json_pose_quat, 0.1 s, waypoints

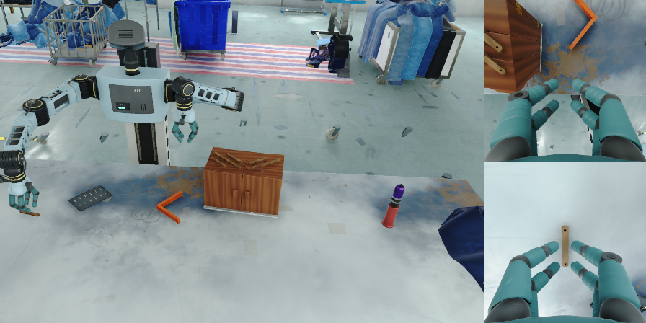R 626 -308 800, 0 1 -100, -97 22 0, 16, tips 18 -16 131, 19 16 131, -19 16 131, -19 -16 131. L 403 291 1014, 0 0 -100, 0 -100 0, 17, tips 18 17 131, 19 -17 131, -19 -17 131, -19 17 131. Base. Camera 1778 507 1832, -83 1 -56, -1 100 5
{"right": {"position": [0.626, -0.308, 0.800], "rotation": [0.002, -0.623, 0.782, 0.002], "gripper": 0.016, "thumb": [0.018, -0.016, 0.131], "index": [0.019, 0.016, 0.131], "middle": [-0.019, 0.016, 0.131], "ring": [-0.019, -0.016, 0.131]}, "left": {"position": [0.403, 0.291, 1.014], "rotation": [0.001, -1.000, -0.001, 0.000], "gripper": 0.017, "thumb": [0.018, 0.017, 0.131], "index": [0.019, -0.017, 0.131], "middle": [-0.019, -0.017, 0.131], "ring": [-0.019, 0.017, 0.131]}, "base": [0.000, 0.000, 0.000]}

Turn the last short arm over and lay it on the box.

{"right": {"position": [0.626, -0.308, 0.783], "rotation": [0.001, -0.625, 0.781, -0.001]}, "left": {"position": [0.403, 0.292, 1.015], "gripper": 0.018, "thumb": [0.018, 0.018, 0.132], "middle": [-0.019, -0.018, 0.131], "ring": [-0.019, 0.016, 0.131]}, "base": [0.000, -0.001, 0.000]}
